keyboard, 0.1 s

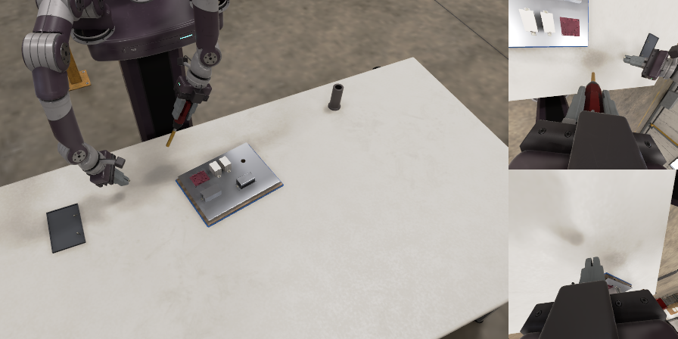R -394 1130 817, 37 91 20, -6 -19 98, 2. L -206 978 961, -41 89 -21, -80 -46 -37, 30. Base. Camera 1193, 1 79 61, 100 -2 0

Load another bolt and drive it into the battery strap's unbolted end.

R> d15 w17 k1 q3 l4 x2 L> x30
